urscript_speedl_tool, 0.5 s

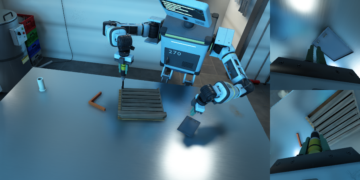R -23 715 1077, 0 100 0, 93 0 -36, 32. L 427 876 894, -14 97 19, -18 16 -97, 11. Base. Camera 937, 5 63 78, 100 -7 0

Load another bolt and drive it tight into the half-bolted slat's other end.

speedl(in_tool([0.000, 0.000, 0.000, 0.00, 0.00, 0.00]), a=5) # right
rq_move(221) # right
speedl(in_tool([0.046, 0.029, 0.028, -0.22, 0.36, 0.79]), a=5) # left
rq_move(229) # left
set_base([0.000, 0.000, 0.000])
